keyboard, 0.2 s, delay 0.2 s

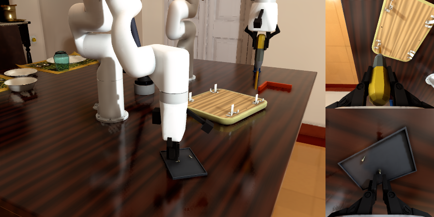R 29 413 760, 0 100 0, -22 0 -98, 11. L 382 185 1204, 1 100 -1, -88 1 47, 31. Camera 454, 0 35 93, 100 0 0

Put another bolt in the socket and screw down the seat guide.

R> f2 L> x31
